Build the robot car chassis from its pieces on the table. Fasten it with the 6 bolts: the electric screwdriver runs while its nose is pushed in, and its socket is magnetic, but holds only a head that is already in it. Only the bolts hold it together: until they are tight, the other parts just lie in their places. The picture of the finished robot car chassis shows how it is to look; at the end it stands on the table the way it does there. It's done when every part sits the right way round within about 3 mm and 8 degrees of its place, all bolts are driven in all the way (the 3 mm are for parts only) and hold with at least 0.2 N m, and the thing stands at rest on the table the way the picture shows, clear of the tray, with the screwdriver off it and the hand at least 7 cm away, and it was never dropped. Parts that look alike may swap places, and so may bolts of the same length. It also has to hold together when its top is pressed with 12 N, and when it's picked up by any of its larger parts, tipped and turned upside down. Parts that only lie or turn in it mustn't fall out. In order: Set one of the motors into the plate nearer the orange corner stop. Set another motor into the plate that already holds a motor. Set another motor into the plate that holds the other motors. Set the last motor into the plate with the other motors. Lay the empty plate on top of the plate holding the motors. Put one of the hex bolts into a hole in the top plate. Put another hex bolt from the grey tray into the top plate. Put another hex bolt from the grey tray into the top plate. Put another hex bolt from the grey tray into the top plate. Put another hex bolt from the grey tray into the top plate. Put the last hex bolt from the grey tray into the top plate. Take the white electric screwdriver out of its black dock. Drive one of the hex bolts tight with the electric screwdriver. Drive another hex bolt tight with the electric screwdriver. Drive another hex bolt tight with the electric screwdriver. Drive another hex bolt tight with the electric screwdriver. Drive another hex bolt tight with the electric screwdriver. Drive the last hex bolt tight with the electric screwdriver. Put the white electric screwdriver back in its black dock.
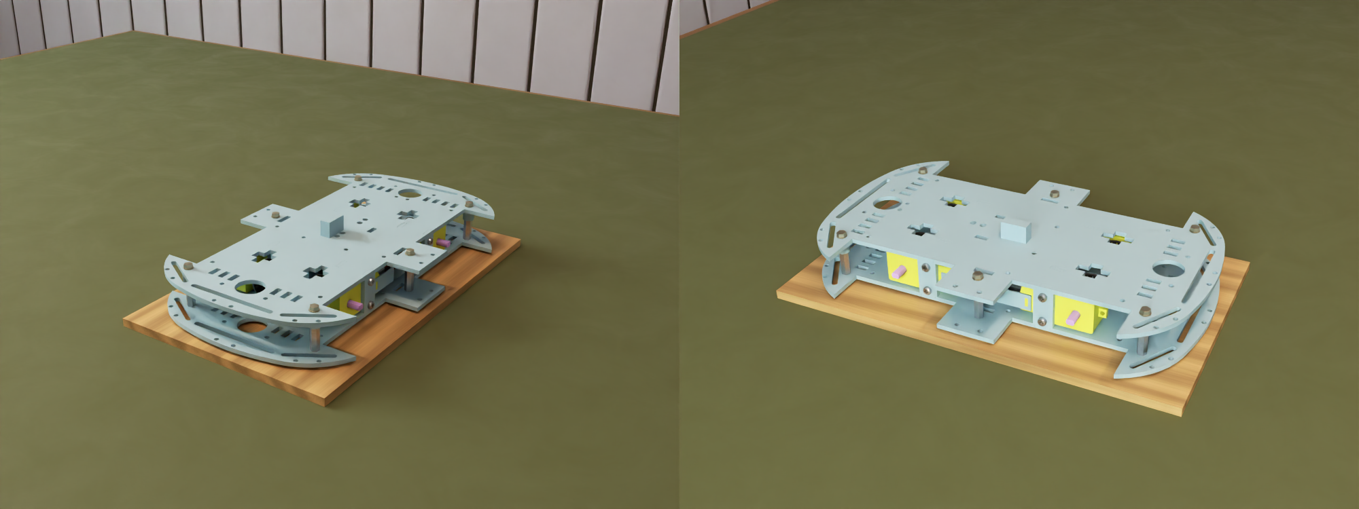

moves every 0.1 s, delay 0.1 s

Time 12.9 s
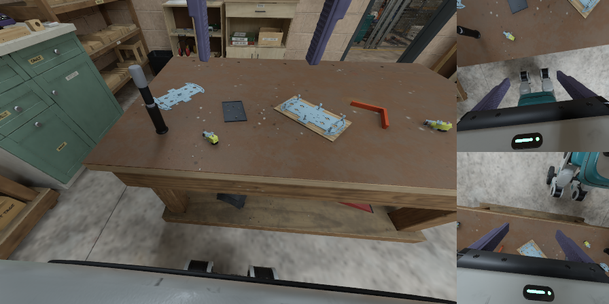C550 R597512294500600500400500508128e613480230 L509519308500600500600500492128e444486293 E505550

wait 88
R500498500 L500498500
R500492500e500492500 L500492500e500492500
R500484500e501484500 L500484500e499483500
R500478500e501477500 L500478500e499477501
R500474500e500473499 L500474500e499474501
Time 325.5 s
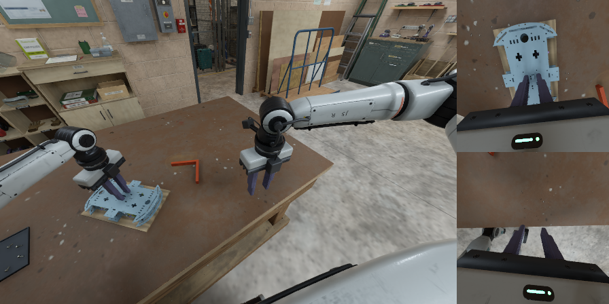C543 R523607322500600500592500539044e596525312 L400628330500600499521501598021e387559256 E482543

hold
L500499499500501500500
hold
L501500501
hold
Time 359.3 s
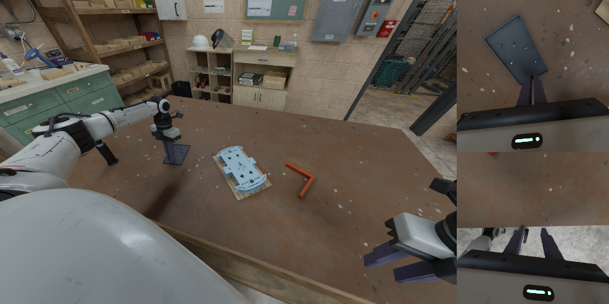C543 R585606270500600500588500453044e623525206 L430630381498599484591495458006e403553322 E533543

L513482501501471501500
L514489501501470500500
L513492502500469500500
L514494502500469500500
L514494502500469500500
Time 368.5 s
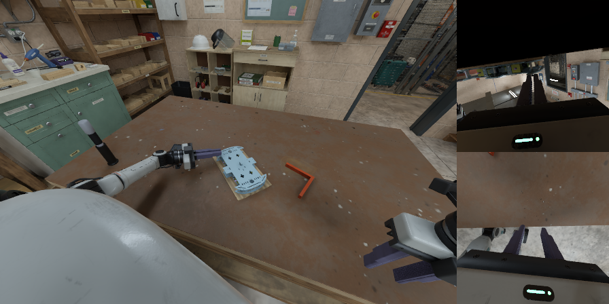C543 R585606270500600500588500453044e623525206 L490625387596510527472501596006e406588302 E533543

L498500499
L499500498
L500501498
L502501498
L502501500
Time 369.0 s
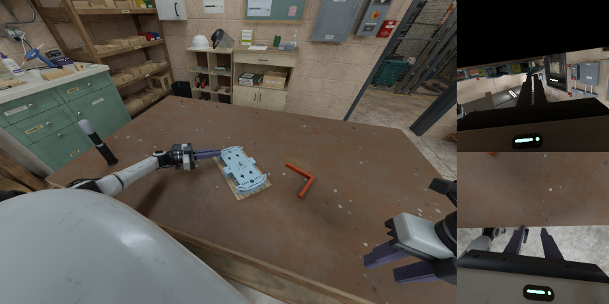C543 R585606270500600500588500453044e623525206 L490625387596510528472501596006e406589302 E533543

L502500501
L501500502
L499501503
L498501502
L497501500
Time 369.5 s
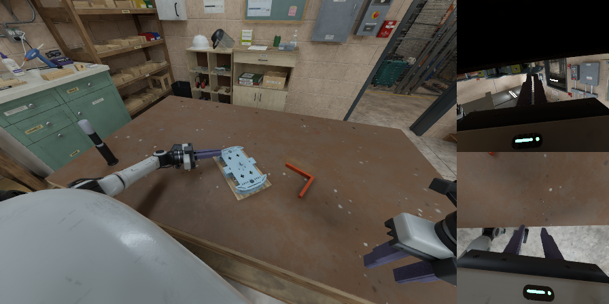C543 R585606270500600500588500453044e623525206 L490625387596510527473501596006e407589303 E533543

L497502498
L499502497
L500501498
L501501500
hold
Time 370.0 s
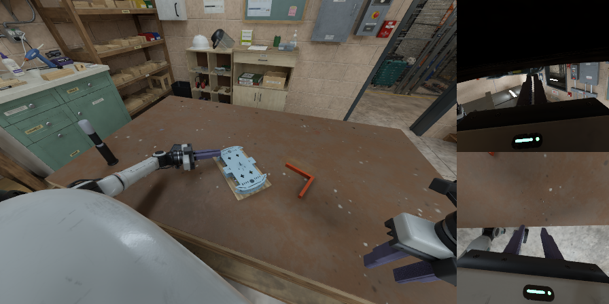C543 R585606270500600500588500453044e623525206 L490625387596510528472501596006e406589302 E533543

hold
L500502500
hold
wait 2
Le529532481
hold
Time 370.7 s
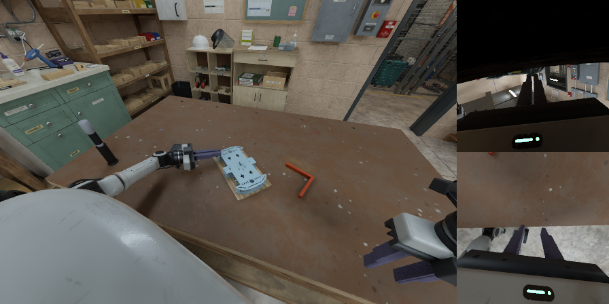C543 R585606270500600500588500453044e623525207 L490625387596510527472501596006e407589302 E533543

hold
hold
hold
hold
hold
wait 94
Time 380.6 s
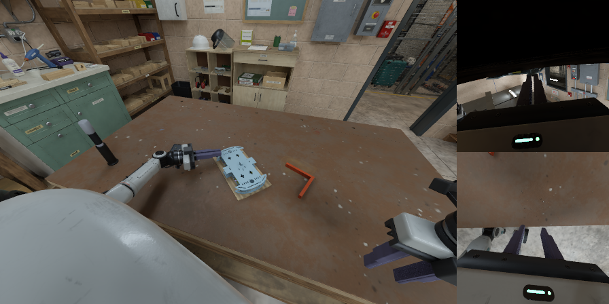C543 R585606270500600500588500453044e623525207 L490625387596510528472501596006e414597298 E533543

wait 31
L500502500499500501514
L500502500499500501508
hold
hold
hold
hold
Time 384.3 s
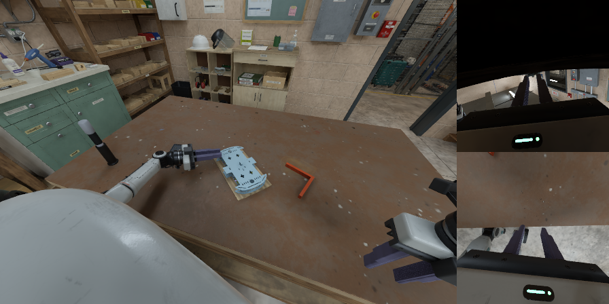C543 R585606270500600500588500453044e623525206 L490626387596511527472501596014e414597297 E533543

L500498500
L497489501
L492480501501500502506
L483479502503500509500
L475483505505501517500
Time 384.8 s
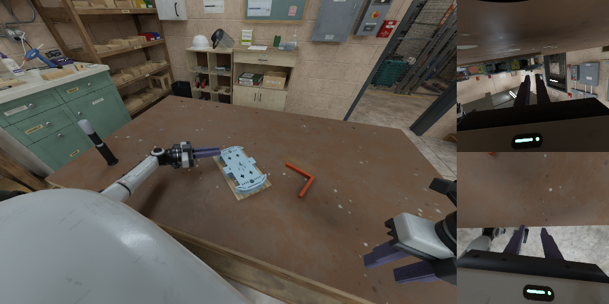C543 R585606270500600500588500453044e623525206 L487620387595514528472499596014e407593297 E533543

L470493509506504524500
L468503512507506528500
L467508513507507530500
L466509513507508531500
L465508515506509531500
